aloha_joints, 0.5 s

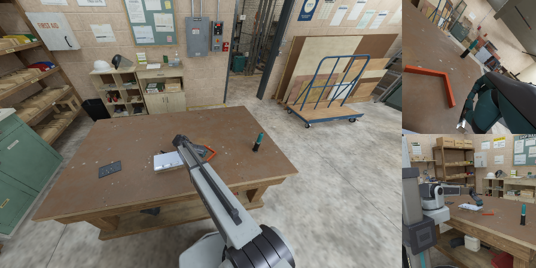R joints -17 79 174 -45 -102 112, 651 33 90, -8 -22 -97, -11 -97 23, 0, tips 17 41 103, 20 52 102, 7 33 72, -8 30 66, -17 31 59. Torso joints 645. Base. Camera 36 156 872, 73 -13 -67, -18 -98 0
[-0.294, 1.379, 0.174, -0.785, -1.785, 1.954, 0.00, 0.017, 0.041, 0.103, 0.020, 0.052, 0.102, 0.007, 0.033, 0.072, -0.008, 0.030, 0.066, -0.017, 0.031, 0.059, 0.645, 0.000, 0.000, 0.000]

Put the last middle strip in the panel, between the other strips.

[-0.470, 1.361, 0.197, -0.838, -1.785, 1.915, 0.00, 0.018, 0.044, 0.101, 0.021, 0.049, 0.099, 0.007, 0.033, 0.073, -0.008, 0.030, 0.065, -0.016, 0.031, 0.059, 0.645, 0.000, 0.000, 0.000]
